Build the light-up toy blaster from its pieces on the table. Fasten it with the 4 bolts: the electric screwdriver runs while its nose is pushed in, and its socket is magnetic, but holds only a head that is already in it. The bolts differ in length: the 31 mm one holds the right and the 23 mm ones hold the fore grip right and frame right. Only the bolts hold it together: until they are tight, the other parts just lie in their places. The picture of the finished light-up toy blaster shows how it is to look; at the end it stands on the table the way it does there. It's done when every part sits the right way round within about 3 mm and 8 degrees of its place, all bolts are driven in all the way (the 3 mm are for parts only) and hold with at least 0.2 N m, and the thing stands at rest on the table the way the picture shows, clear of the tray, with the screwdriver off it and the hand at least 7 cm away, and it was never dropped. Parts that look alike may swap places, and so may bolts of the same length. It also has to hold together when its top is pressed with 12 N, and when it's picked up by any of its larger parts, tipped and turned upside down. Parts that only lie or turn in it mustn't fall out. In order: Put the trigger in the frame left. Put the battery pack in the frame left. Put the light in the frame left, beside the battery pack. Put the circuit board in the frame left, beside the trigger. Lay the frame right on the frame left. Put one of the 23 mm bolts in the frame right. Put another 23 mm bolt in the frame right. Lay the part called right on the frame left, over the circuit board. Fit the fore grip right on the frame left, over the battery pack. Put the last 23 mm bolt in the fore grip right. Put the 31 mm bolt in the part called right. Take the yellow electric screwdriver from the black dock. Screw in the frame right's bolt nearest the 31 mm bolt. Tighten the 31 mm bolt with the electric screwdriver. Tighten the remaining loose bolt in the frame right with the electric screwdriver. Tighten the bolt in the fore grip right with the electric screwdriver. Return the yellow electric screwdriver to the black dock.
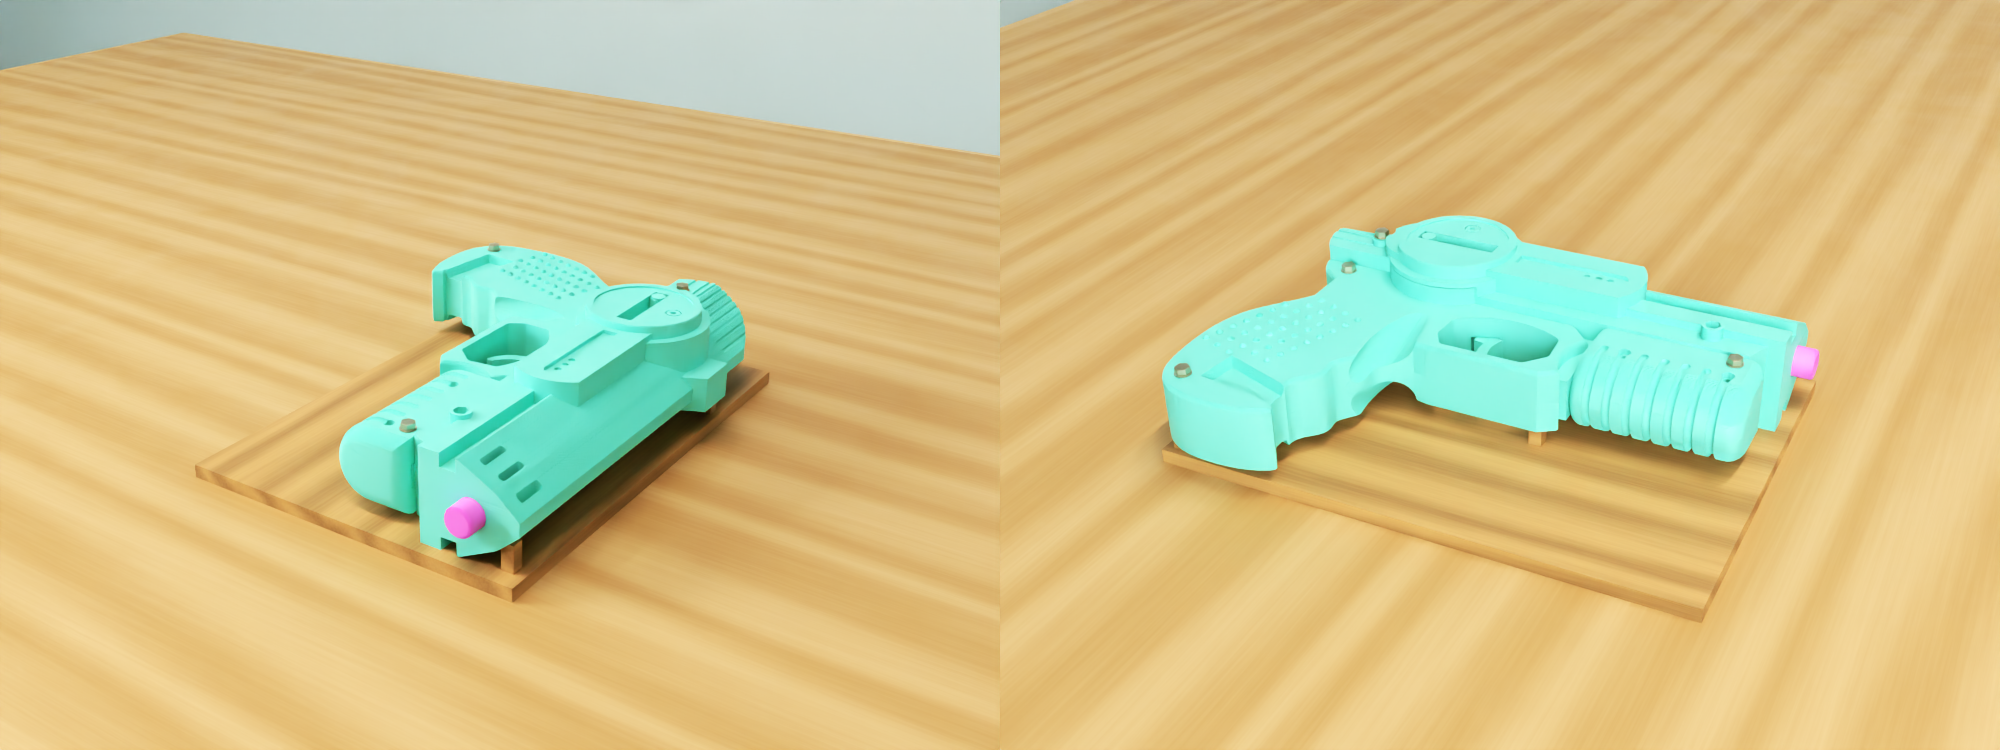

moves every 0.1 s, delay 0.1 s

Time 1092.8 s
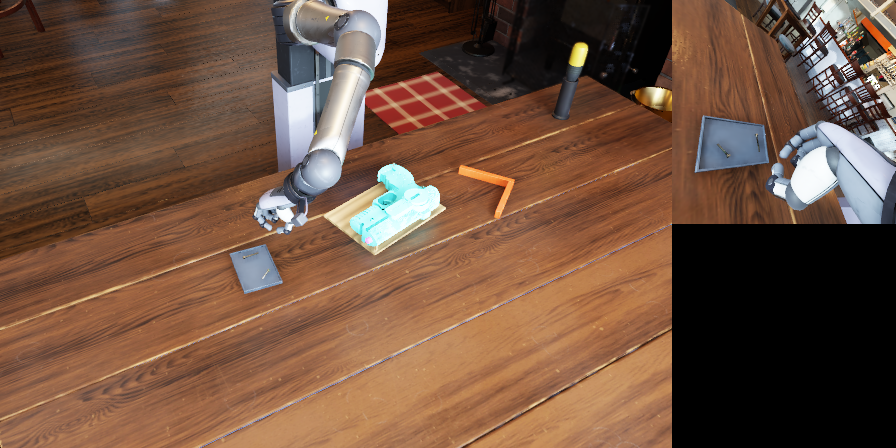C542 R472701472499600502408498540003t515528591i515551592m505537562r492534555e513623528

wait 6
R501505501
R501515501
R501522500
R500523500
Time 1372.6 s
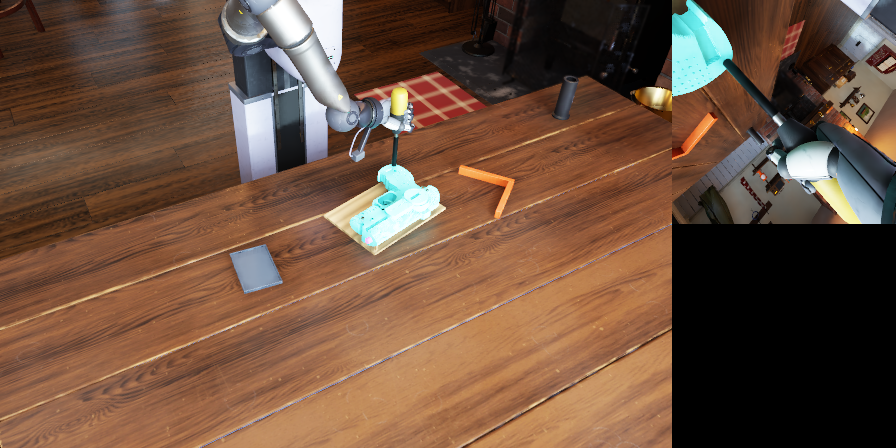C542 R550679539598520494502519598000t531550588i516528567m505526565r493522561e470598518

hold
hold
hold
R500502500
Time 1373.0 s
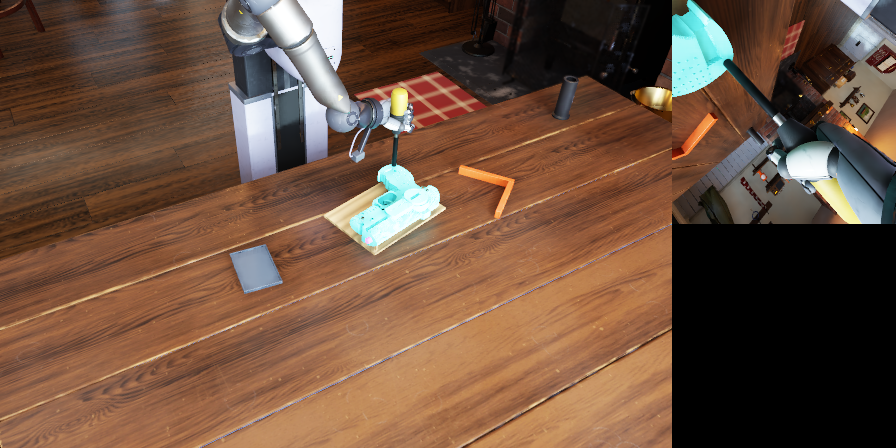C542 R550679539598521494502519598000t531550588i516528567m505526565r493522561e470598517

R500503500m501509475r498514477
hold
hold
hold
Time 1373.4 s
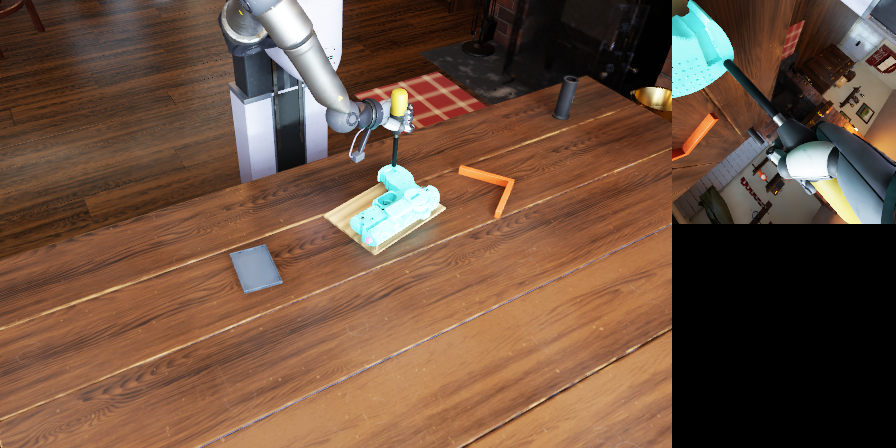C542 R550680539598521494502519598000t531550588i516528567m505526565r493522561e470598517

hold
Rt497512493r499514477
hold
R500502500
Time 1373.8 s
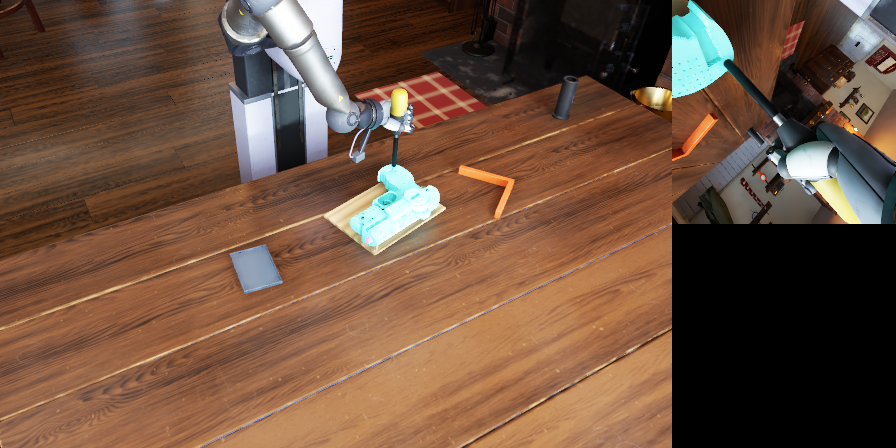C542 R550680539598521495501519598000t531550588i516528567m505526565r493522561e470598517

R500503500
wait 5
Rm500509475
Rr500514477
R500503500
hold
hold
hold
R500502501
hold
Rr499514477
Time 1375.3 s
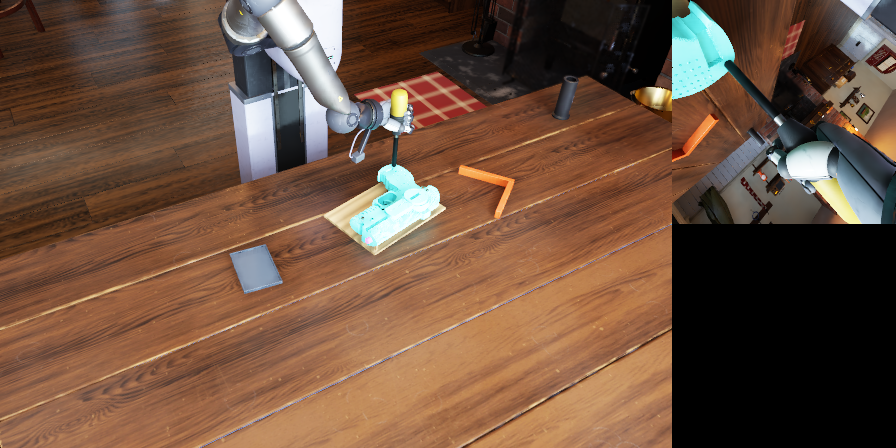C542 R550680539598521494502519598000t531550588i516528567m505526565r493522561e471598517

hold
hold
hold
hold
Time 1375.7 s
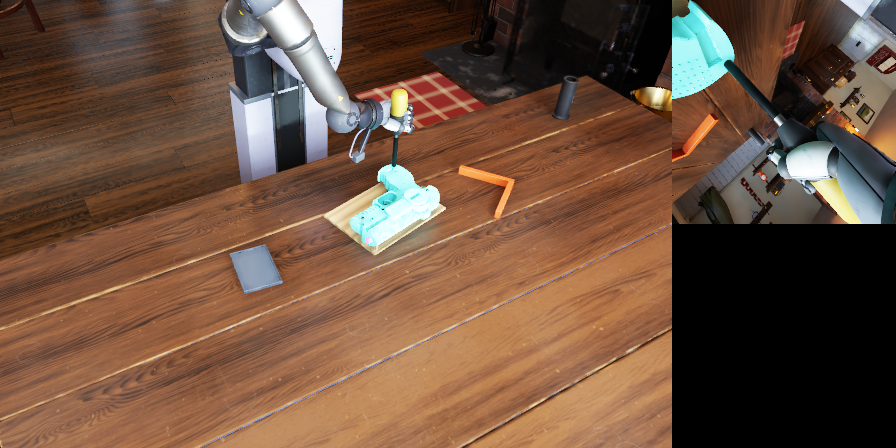C542 R550680539598521494502519598000t531550588i516528567m505526565r493522561e471598517

hold
Ri501509474
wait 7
Rr498514477
hold
hold
hold
hold
hold
Rr499514478
hold
hold
hold
hold
Ri500509474
hold
Rr500514478
hold
Rm501509475
hold
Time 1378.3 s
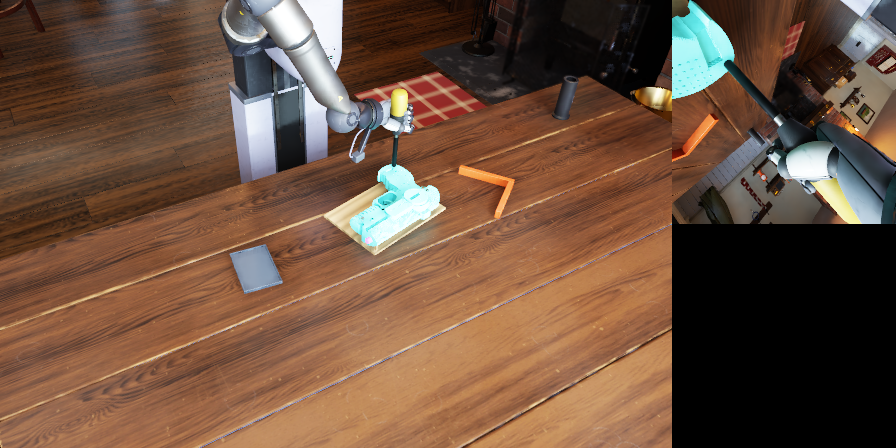C542 R550680539598521494502519598000t531550588i516528567m505526565r493522562e471598517

hold
hold
hold
hold
hold
Rr499514477
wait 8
Rr498514478
hold
R500502500m500509475
R500502500500499500500
R501501500500498500500
R501500500
R501499500500498500500
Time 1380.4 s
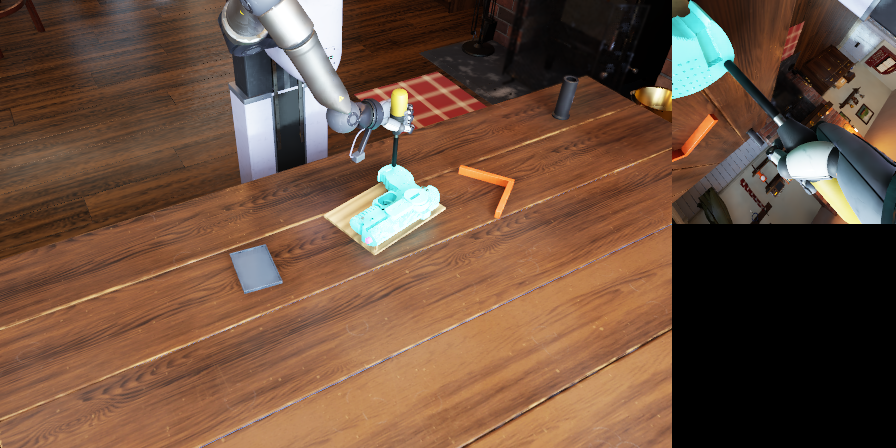C542 R550680539598521495501519598000t531550588i516528567m504526565r492522561e471598517

R500499501r499514478
R500498501500498499500
R500498501500498499500
R500497501
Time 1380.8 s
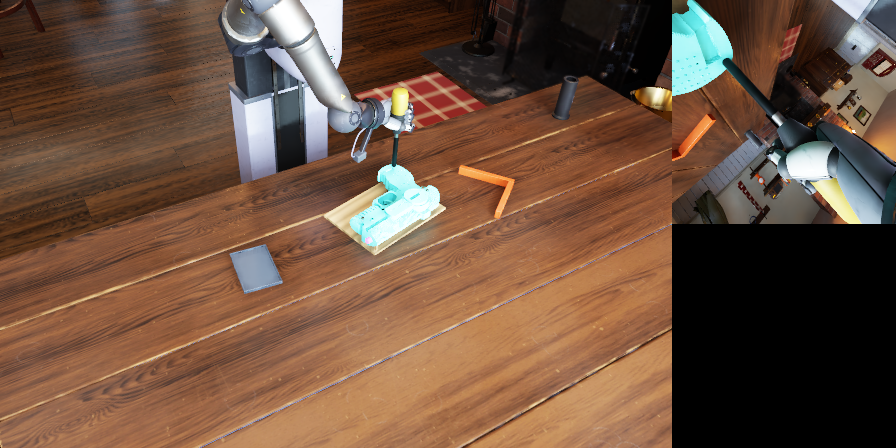C542 R550679539598521497499519598000t531550588i516528567m504526565r493522561e471598518

R500496501499498500500
R500495501
R501495501r499514477
hold
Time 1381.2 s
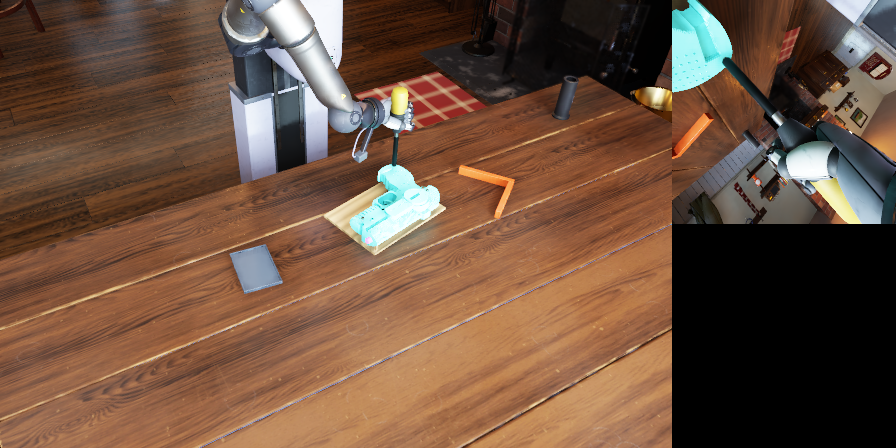C542 R550678539598520499497519598000t531550588i516528567m505526565r493522562e471597518

hold
hold
hold
hold
Ri501509474
Rr500514478
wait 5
Rr499514477
hold
hold
hold
hold
Rr498514477
hold
hold
hold
Ri500509474
hold
hold
hold
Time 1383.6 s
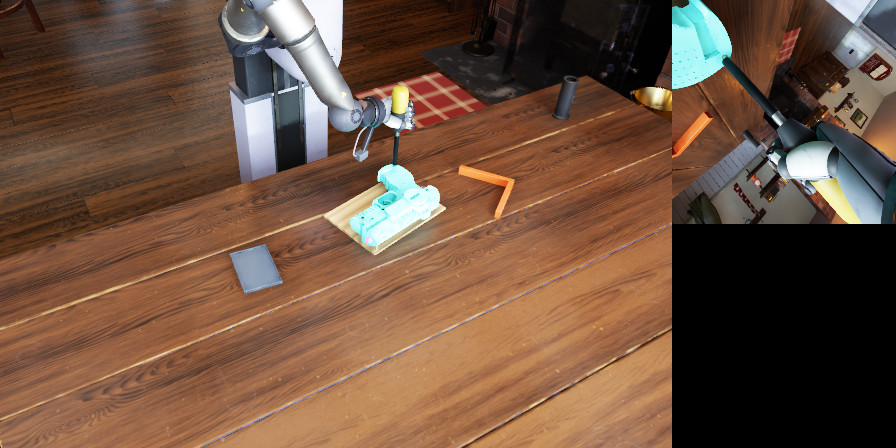C542 R550678539598520500496520598000t531550588i516528567m505526565r493522562e471597519

hold
hold
hold
Rr499514478
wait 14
Rr500514478
hold
R499494499
R497486495
R492481485
R487483472500501501500
R482488459r499514477
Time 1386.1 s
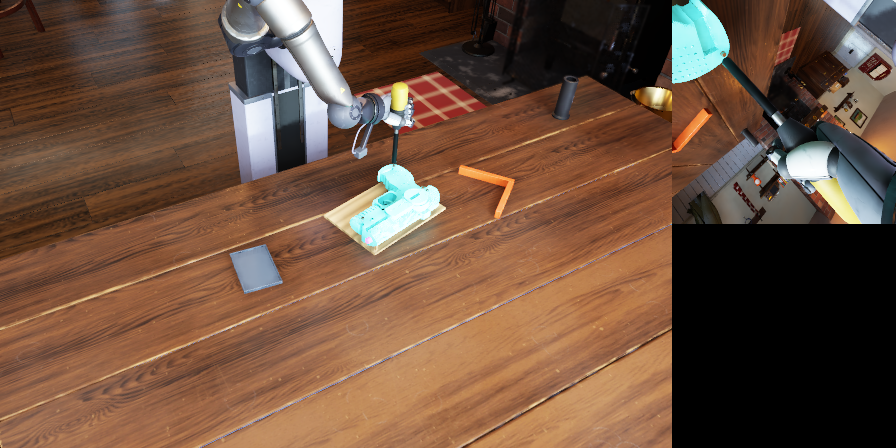C542 R549674537598520500496520598000t531550588i516528567m505526565r493522562e469594520

R479492449500502501500m501510476
R478496446t497512492
R477498445500502500500
R477500446500502500500r498514478
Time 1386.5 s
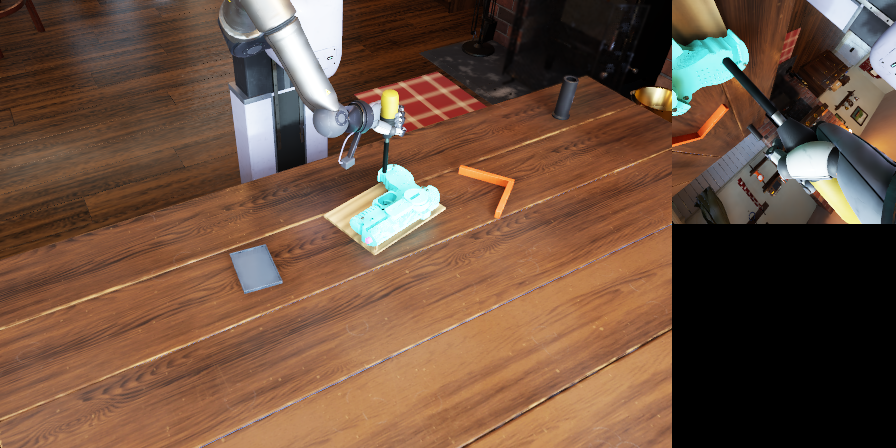C542 R542671520598521498498519598000t531550588i516528567m505526565r493522562e464593520

R476501445500502501500
R478501449500502501500t497511494
R482501457500502501500
R487501469m500510476
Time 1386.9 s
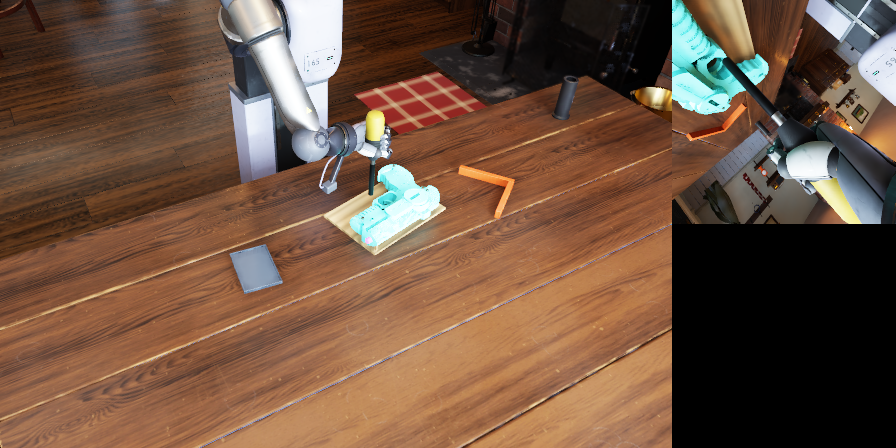C542 R534671500598521496500519598000t531551587i516528567m505526565r493522561e461597516

R491502478
R494504486t497511494
R497507492
R499506497
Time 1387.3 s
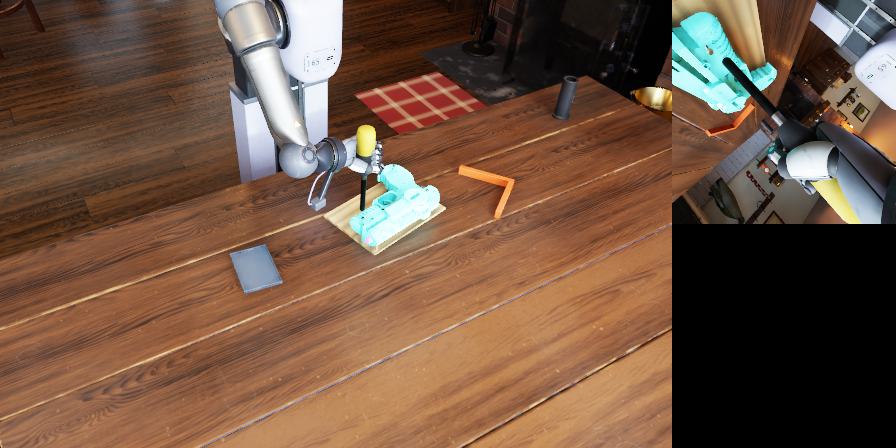C542 R530673491598521495501519598000t531550588i516528567m505526565r493522561e460601513

R500503500500501501500
hold
hold
hold
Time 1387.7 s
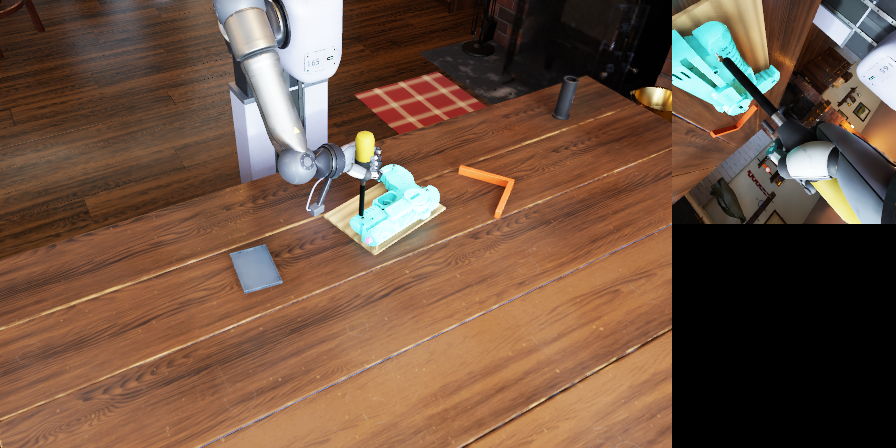C542 R529675489598521494502519598000t531550588i516528567m505526565r493522561e460603512

hold
hold
hold
Ri501509475
hold
hold
hold
hold
hold
Rr499514478
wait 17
Rm500510477
hold
hold
hold
hold
hold
hold
hold
hold
hold
hold
hold
hold
Rt498511494
hold
hold
R502500502499500500500
R503501502498500500500
hold
R501501502
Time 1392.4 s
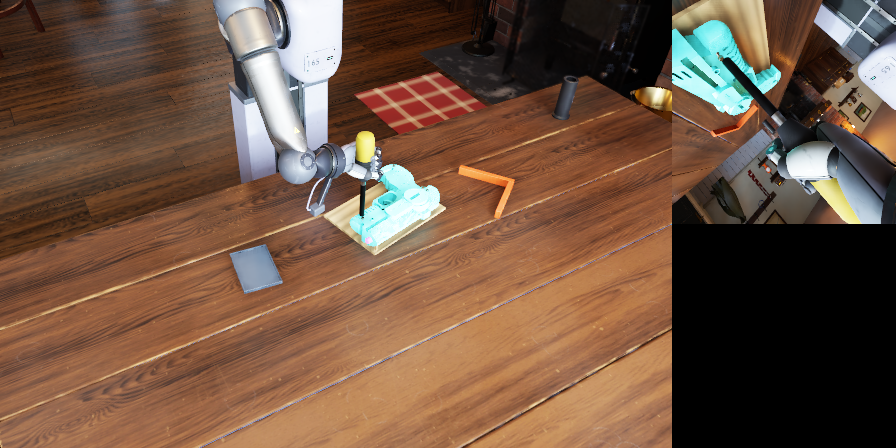C542 R530675489598521494502520598000t532550588i516528567m505526565r493522561e460603512

hold
hold
hold
hold
hold
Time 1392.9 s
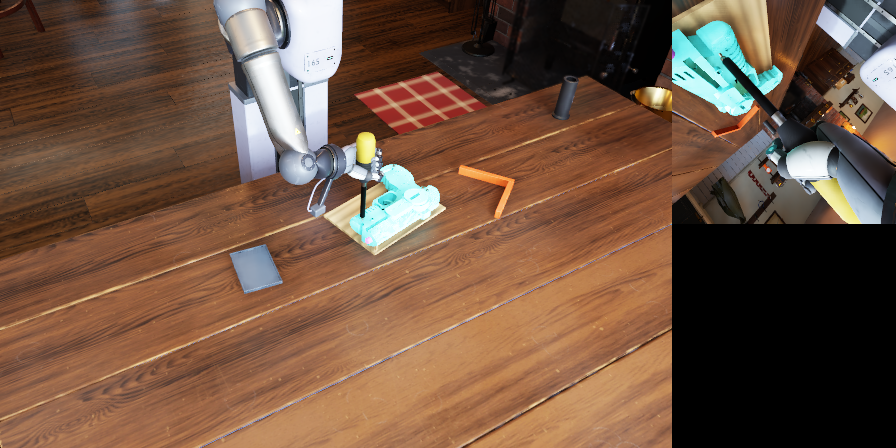C542 R530676489598521494502520598000t531550588i516528567m505526565r493522561e461603512

Rt497511493
hold
Ri500509475
Rt497511494
hold
hold
hold
Rm501510477
hold
hold
hold
hold
Rm500510477
hold
hold
hold
hold
Rt496511494
Ri501509475
hold
hold
hold
hold
Rt497511494
hold
hold
hold
hold
hold
hold
Rt498511494
hold
hold
hold
hold
hold
hold
Rt497511493
hold
hold
Rt497511494
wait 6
R501499502500499501500
R501500502
R501501502
R501501501
R501501501
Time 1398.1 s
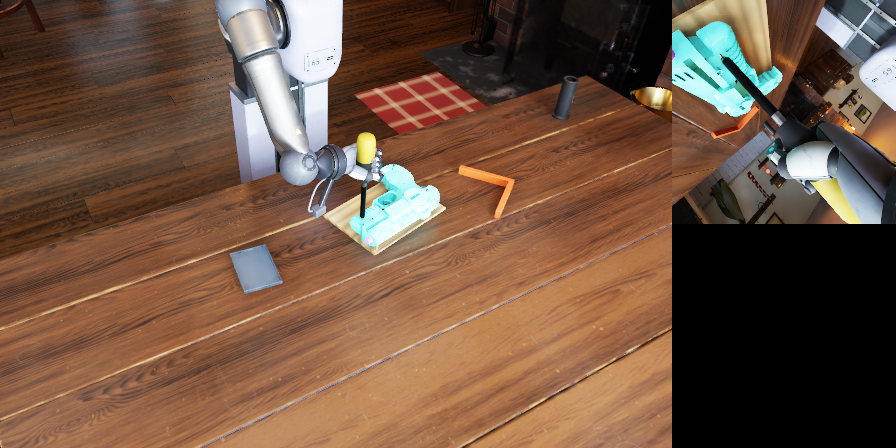C542 R530676490598521495501520598000t531550588i516528567m505526565r493522561e461603512

R501501501
R501502501
R501503501
hold
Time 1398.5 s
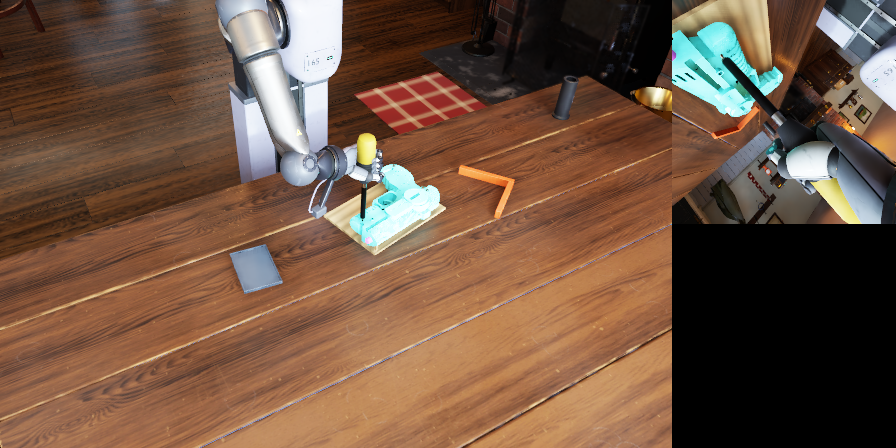C542 R530676490598521495501520598000t531550588i516528567m505526565r493522561e461604511

R501503501
R500503500
R500503500
R500502500
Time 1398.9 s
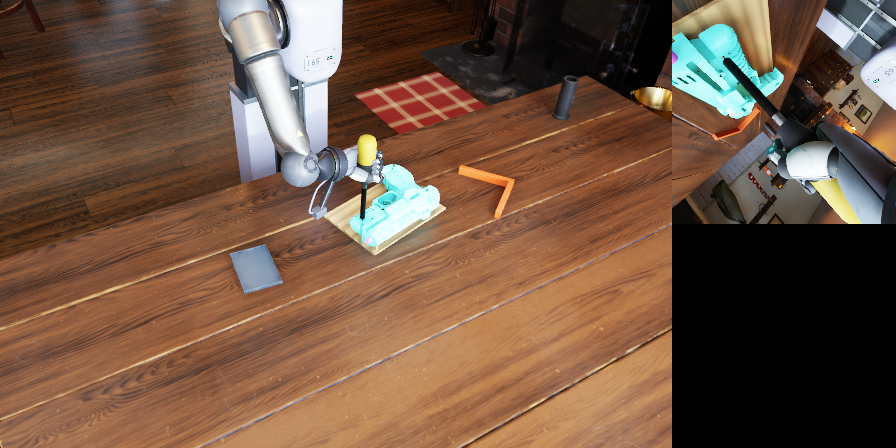C542 R530677490597522495501520598000t531550588i516528567m505526565r493522562e462604511

hold
R500502501
R500502501
hold
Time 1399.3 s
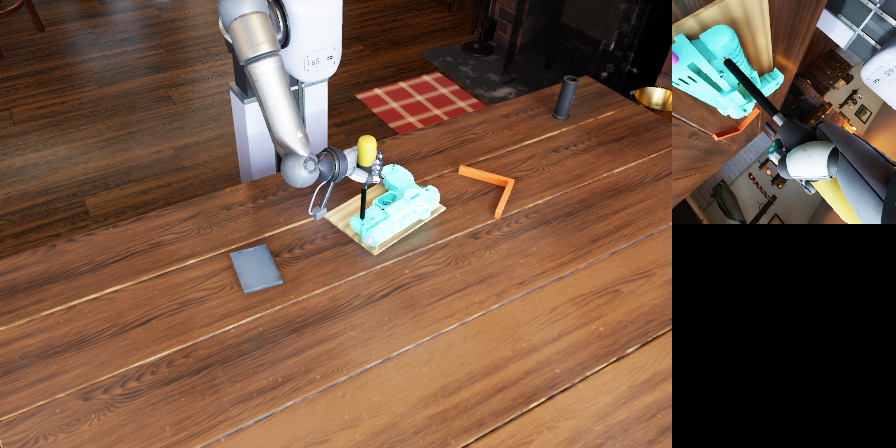C542 R530677490597522495501520598000t531550588i516528567m505526565r493522561e462604511

hold
R500502501
hold
R500502501
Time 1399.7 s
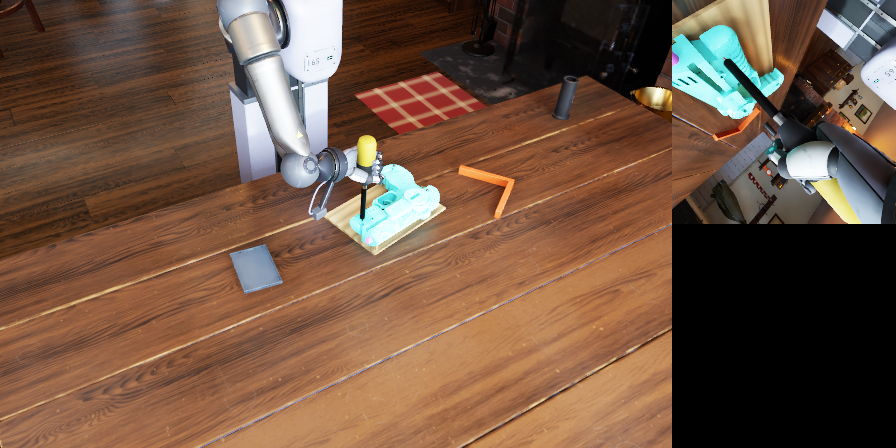C542 R530678490597522495501520598000t531550588i516528567m505526565r493522561e462604511

hold
R500502501
R500503501
hold
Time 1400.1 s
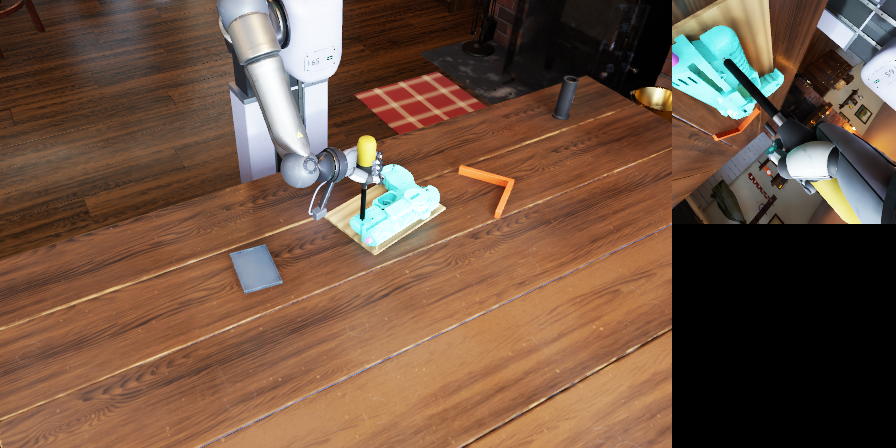C542 R530678490597522495501520598000t531550588i516528567m505526565r493522561e462604511

hold
hold
hold
hold
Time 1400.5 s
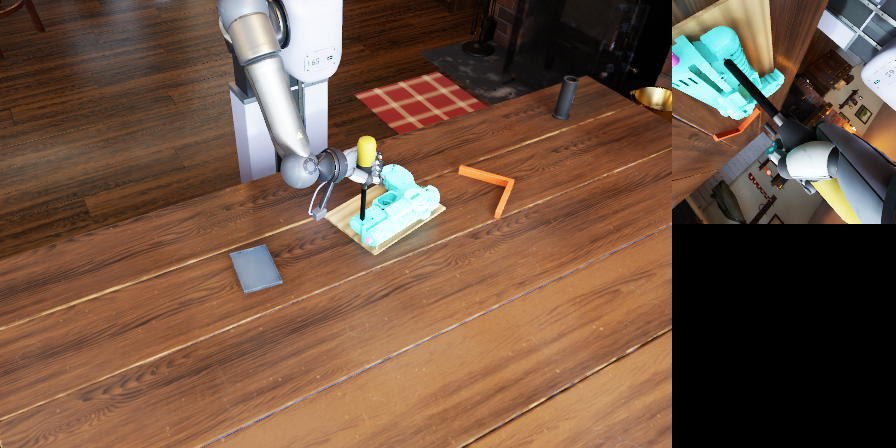C542 R530678490597522495501520598000t531550588i516528567m505526565r493522561e462605511

hold
hold
hold
R500502501
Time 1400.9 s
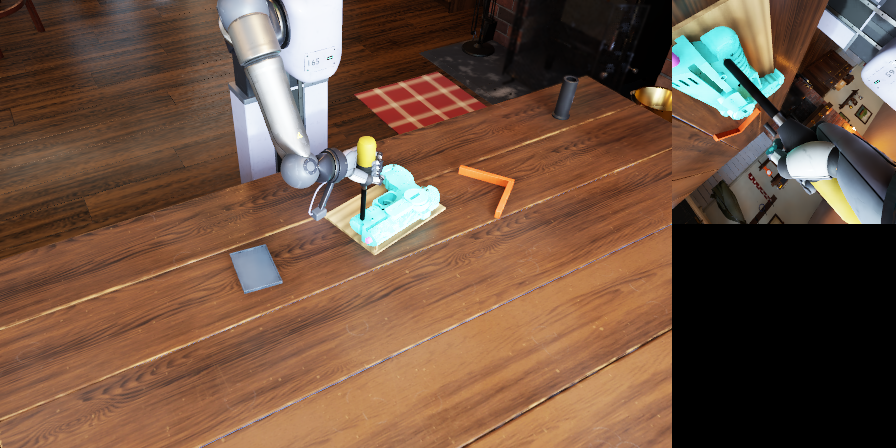C542 R530678490597522495501520598000t531550588i516528567m505526565r493522561e462605511

hold
hold
hold
R500502501
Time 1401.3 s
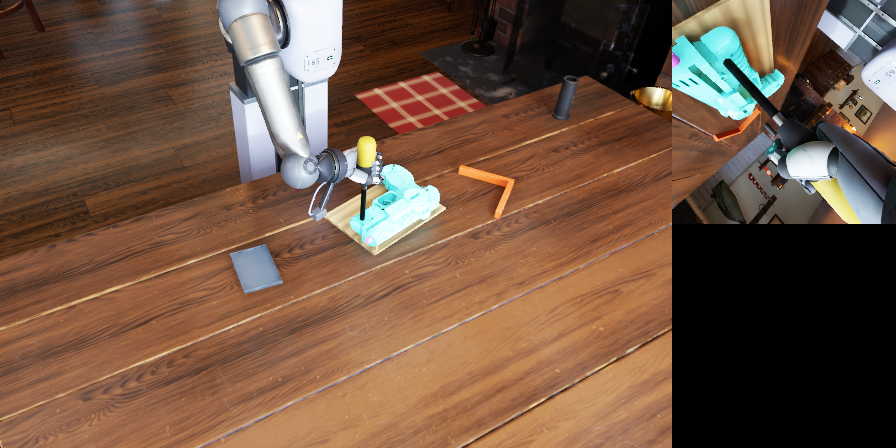C542 R530678490597522495501520598000t531550588i516528567m505526565r493522561e462605511

hold
R500503501
hold
hold
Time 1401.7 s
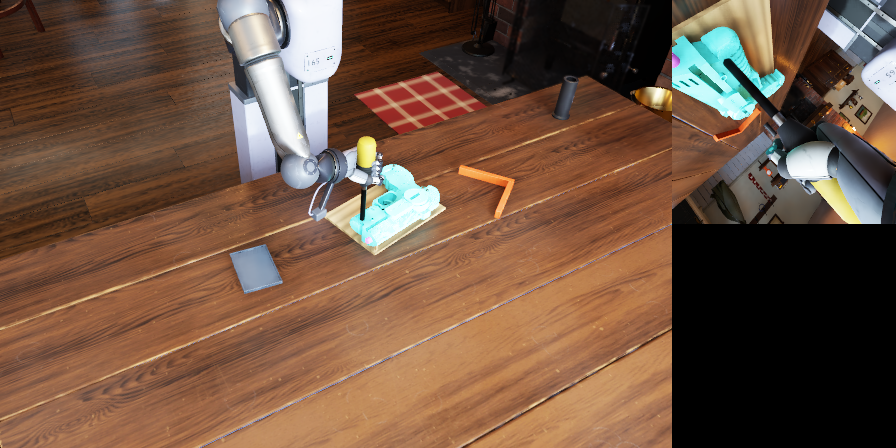C542 R530678490597522495501520598000t531550588i516528567m505526565r493522561e462605511

hold
hold
R501502500
hold
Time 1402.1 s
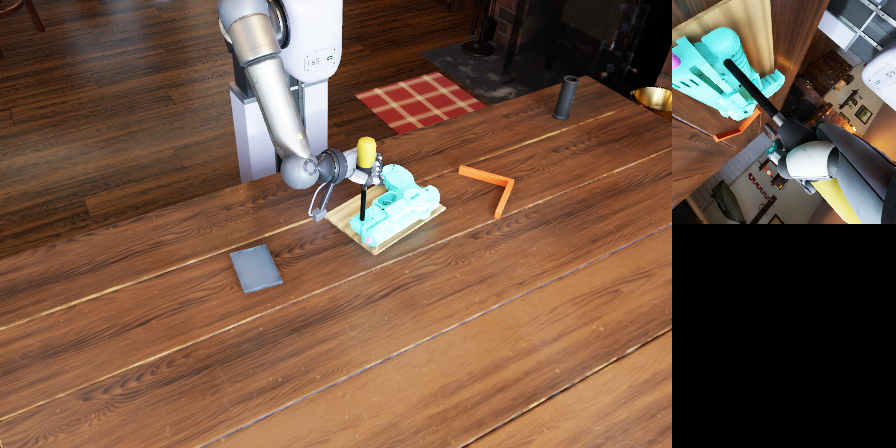C542 R530679490597522495501520598000t531550588i516528567m505526565r493522561e462605511

hold
hold
hold
R500502501
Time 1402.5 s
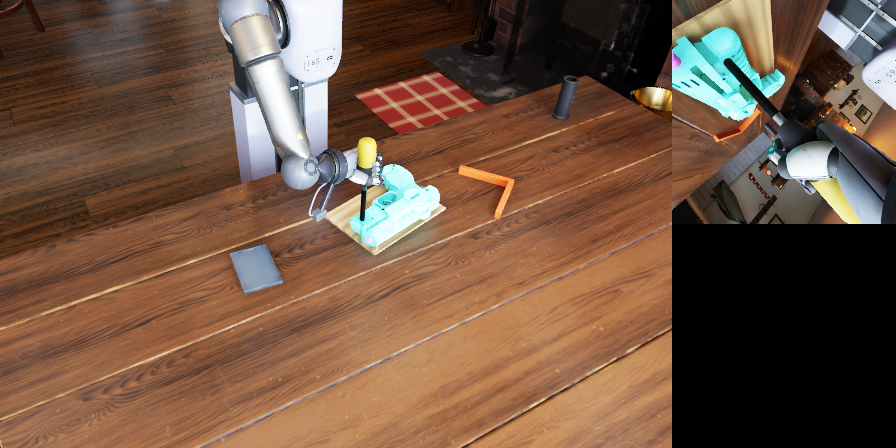C542 R530679490597522495501520598000t531550588i516528567m505526565r493522561e462605511

hold
hold
hold
Rm500510478
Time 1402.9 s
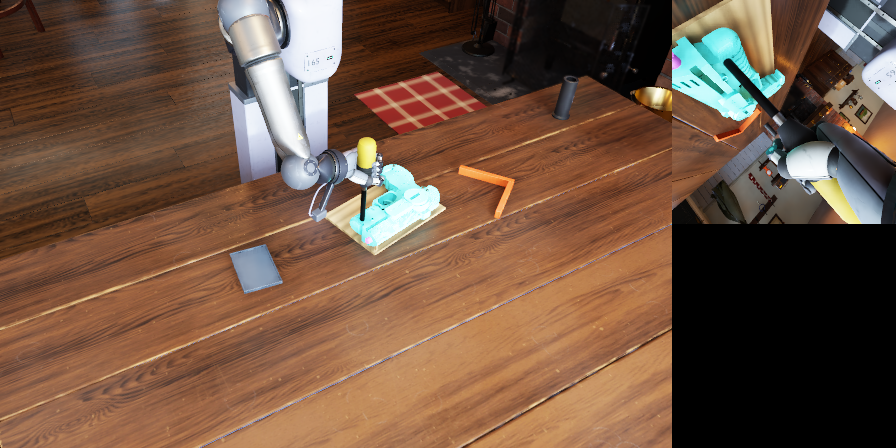C542 R530679490597522495501520598000t531550588i516528567m505526565r493522561e462605511

R500502500
hold
hold
R500502501
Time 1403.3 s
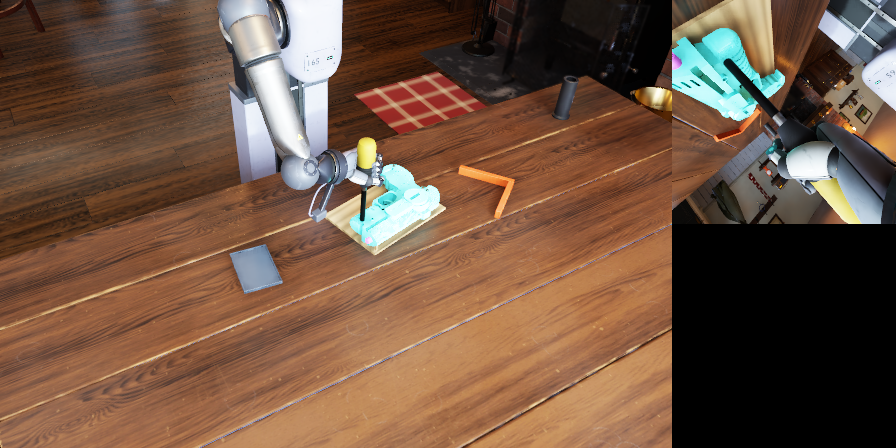C542 R530679490597522495501520598000t531550588i516528567m504526565r493522561e462605511

R500503501
hold
hold
hold
